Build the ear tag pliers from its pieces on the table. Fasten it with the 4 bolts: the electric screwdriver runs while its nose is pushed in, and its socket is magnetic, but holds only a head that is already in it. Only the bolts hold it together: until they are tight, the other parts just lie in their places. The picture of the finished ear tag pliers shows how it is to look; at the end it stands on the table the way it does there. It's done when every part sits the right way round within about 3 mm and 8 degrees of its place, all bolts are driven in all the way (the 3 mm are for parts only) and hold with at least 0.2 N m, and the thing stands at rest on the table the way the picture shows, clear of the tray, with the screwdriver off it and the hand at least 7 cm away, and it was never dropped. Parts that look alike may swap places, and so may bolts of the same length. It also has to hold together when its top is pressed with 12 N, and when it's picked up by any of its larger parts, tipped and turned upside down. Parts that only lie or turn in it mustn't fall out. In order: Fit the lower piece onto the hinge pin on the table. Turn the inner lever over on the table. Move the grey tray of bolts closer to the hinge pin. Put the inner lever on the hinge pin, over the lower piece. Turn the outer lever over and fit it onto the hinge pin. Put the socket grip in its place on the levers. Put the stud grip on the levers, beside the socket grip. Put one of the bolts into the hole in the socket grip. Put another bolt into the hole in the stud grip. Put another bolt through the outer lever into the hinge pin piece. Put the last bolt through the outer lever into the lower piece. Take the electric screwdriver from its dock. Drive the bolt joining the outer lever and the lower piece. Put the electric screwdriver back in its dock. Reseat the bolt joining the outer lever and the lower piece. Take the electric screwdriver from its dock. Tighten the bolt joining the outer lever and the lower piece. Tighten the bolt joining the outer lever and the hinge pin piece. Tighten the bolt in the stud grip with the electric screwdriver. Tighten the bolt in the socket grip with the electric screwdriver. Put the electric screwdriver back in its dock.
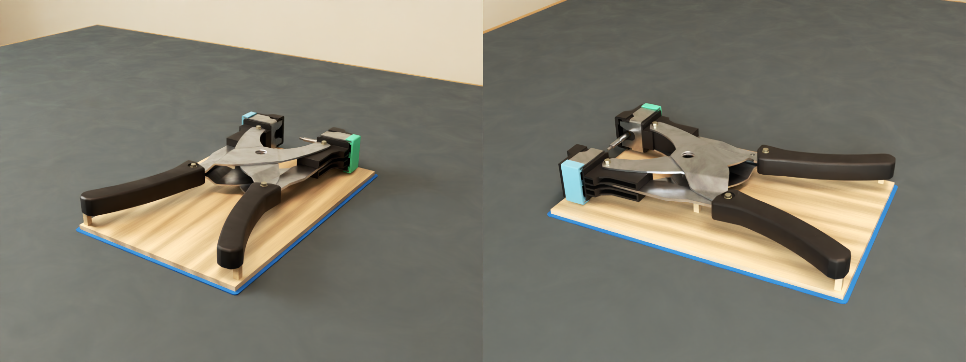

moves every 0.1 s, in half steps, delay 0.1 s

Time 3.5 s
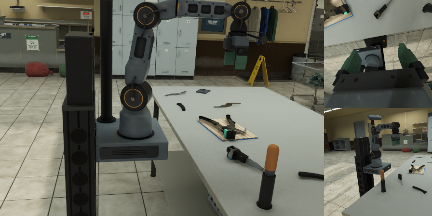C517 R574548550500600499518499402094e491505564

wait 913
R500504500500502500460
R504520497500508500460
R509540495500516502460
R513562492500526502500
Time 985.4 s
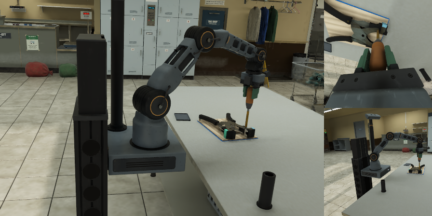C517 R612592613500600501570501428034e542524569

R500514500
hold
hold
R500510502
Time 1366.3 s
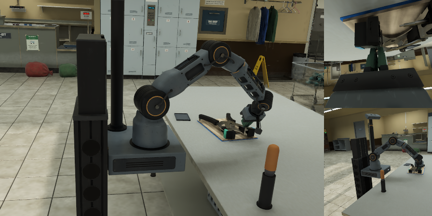C517 R611627618481577561404500471006e557537563

hold
hold
hold
hold
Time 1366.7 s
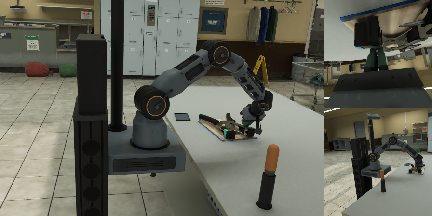C517 R610627618481577561404500471006e557537563

hold
hold
hold
hold
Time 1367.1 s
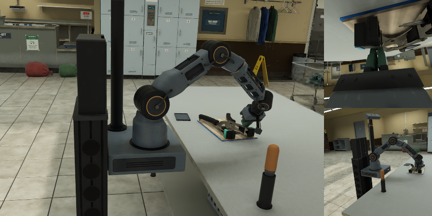C517 R610627618481577561404500471006e557537563

hold
hold
hold
hold
hold
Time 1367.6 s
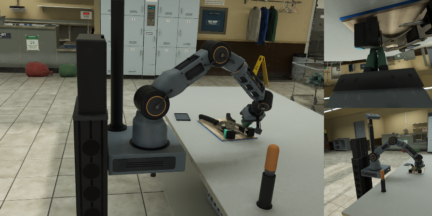C517 R610627618481577561404500471006e557537563

hold
hold
hold
hold
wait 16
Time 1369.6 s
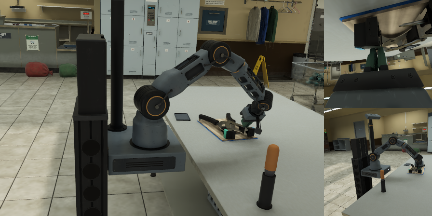C517 R610627617481577561404500471006e557537563

hold
hold
hold
hold
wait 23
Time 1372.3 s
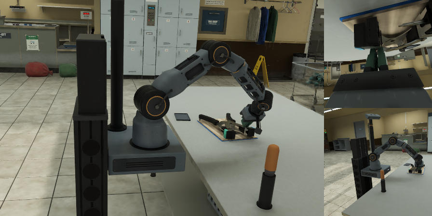C517 R610627617481577561404500471006e557537563

hold
hold
hold
hold
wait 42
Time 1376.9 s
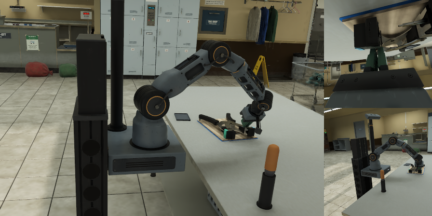C517 R610627617481577561404500471006e557537563

hold
hold
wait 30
R502502502500494500500
R502500502500490500500
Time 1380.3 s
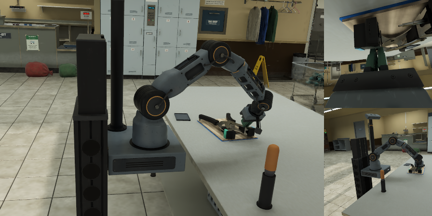C517 R610627617481577561404500471006e557537563

R502500502500486500500
R500500502500486498500
R500500502502486498500
R502500502502486500500
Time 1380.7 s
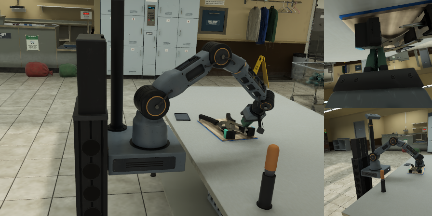C517 R610627617475577559408499462006e558538564

R502500502502490500500
hold
hold
hold
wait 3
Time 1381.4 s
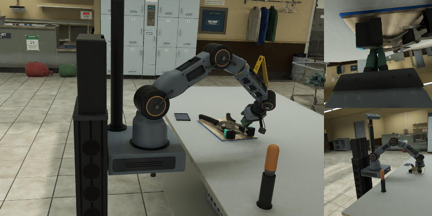C517 R610627617472577558410499457006e559540564

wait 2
R505500503500498500500
R503500504500494500500
R503500504502488498500
R503500504502486498500
R503500504502486500500
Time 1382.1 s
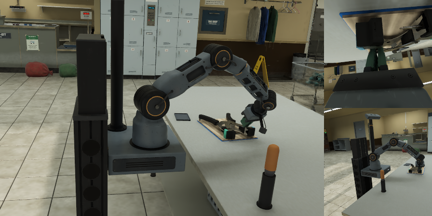C517 R609627617469577556412499453006e560541564

R503500504502486500500
R502500502502486500500
R503500504502490498500
hold
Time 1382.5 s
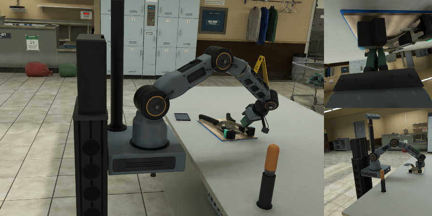C517 R609627617464577553417499445006e561543565

R505500503
hold
hold
hold
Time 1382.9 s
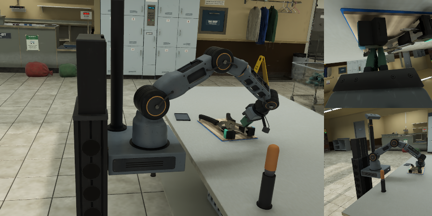C517 R609627617463577552418499443005e561543565

hold
hold
hold
hold
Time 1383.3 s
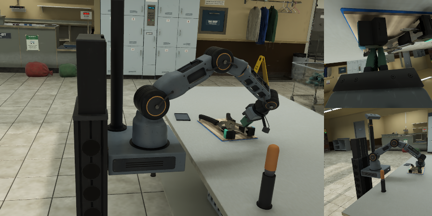C517 R609627617463577552418499443005e561543565

hold
hold
hold
hold
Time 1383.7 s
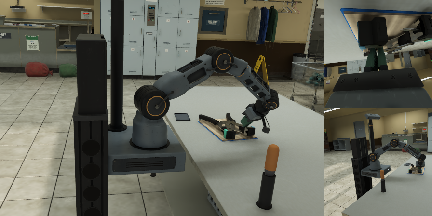C517 R609627617463577552418499443005e561543565

hold
hold
hold
hold
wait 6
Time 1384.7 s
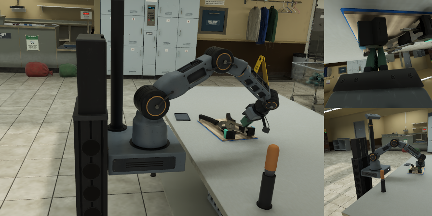C517 R609627617463577552418499443005e561543565

hold
hold
hold
hold
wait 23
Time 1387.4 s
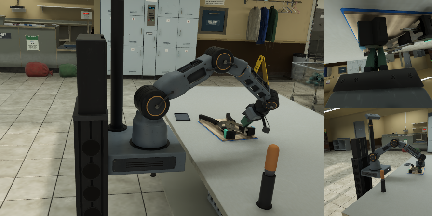C517 R609627617463577552418499443005e561543565

hold
hold
hold
hold
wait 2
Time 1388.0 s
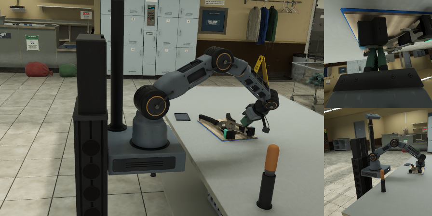C517 R609627617463577552418499443005e561543565

hold
hold
hold
hold
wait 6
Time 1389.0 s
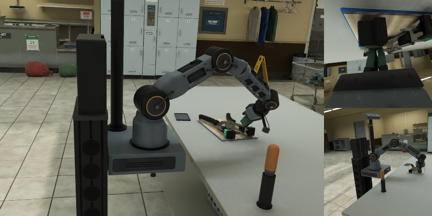C517 R609627617463577552418499443005e561543565

hold
hold
hold
hold
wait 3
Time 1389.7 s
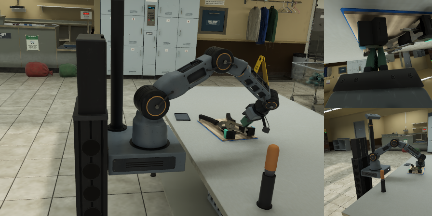C517 R609627617463577552418499443005e561543565

hold
hold
hold
hold
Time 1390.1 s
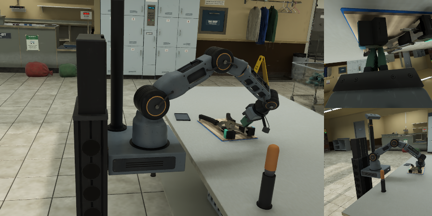C517 R609627617463577552418499443005e561543565

hold
hold
hold
hold
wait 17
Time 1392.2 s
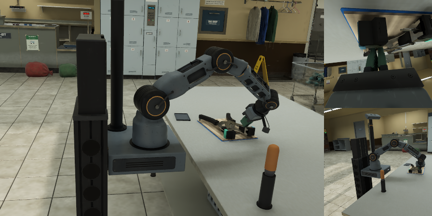C517 R609627617463577552418499443005e561543565

hold
hold
hold
hold
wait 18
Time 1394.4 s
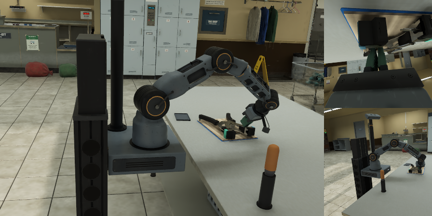C517 R609627617463577552418499443005e561543565

hold
hold
hold
hold
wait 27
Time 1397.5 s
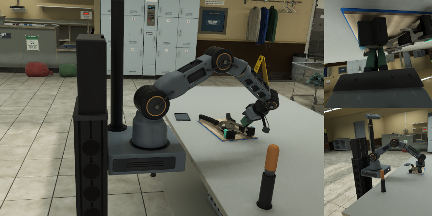C517 R609627617463577552418499443005e561543565

hold
hold
hold
hold
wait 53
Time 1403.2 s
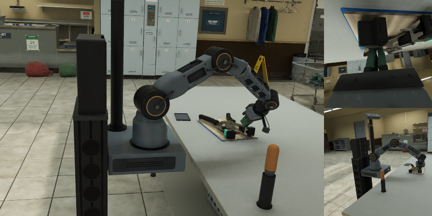C517 R609627617463577552418499443005e561543565

hold
hold
hold
hold
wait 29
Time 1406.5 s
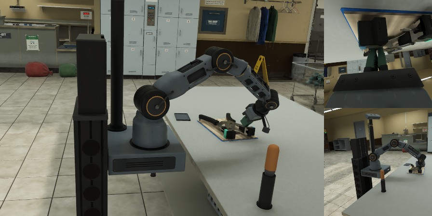C517 R609627617463577552418499443005e561543565

hold
hold
hold
hold
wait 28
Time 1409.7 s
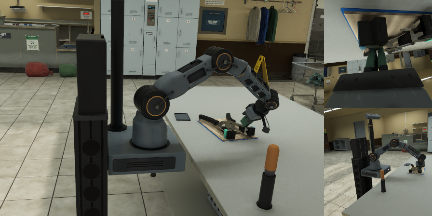C517 R609627617463577552418499443005e561543565

hold
hold
hold
hold
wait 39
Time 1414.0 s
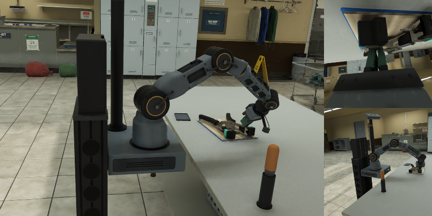C517 R609627617463577552418499443005e561543565

hold
hold
hold
hold
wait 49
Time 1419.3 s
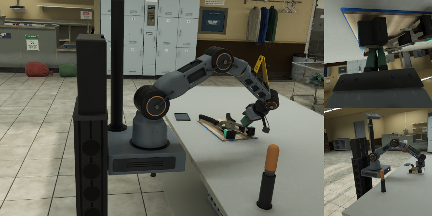C517 R609627617463577552418499443005e561543565

hold
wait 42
R502500500
R502498500
R500498498
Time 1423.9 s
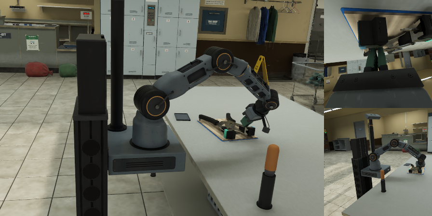C517 R609627617463577552418499443005e561543565

R499496496
hold
hold
R502500498
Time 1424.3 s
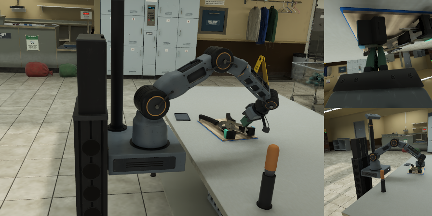C517 R609626617463577553418500443005e561543565

hold
hold
hold
R502498498
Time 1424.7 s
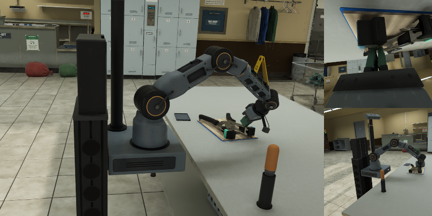C517 R609626617463577553418500443005e561543565

hold
hold
hold
hold
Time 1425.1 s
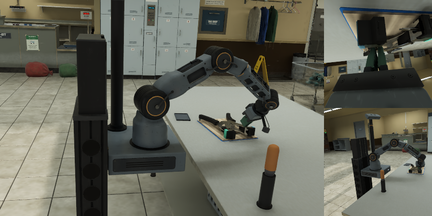C517 R609626617463577553418500443005e561543565

hold
hold
hold
hold
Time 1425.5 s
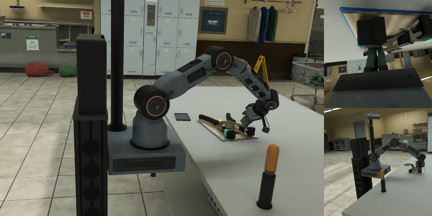C517 R609626617463577553418500443005e561543565

hold
hold
hold
hold
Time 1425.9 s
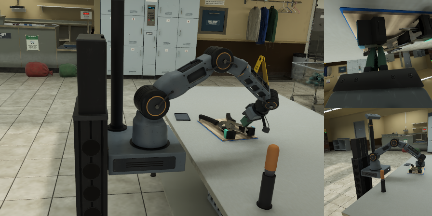C517 R609626617463577553418500443005e561543565

hold
hold
hold
hold
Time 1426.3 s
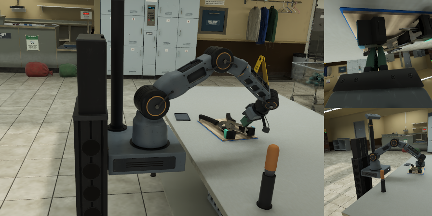C517 R609626617463577553418500443005e561543565

hold
hold
hold
hold
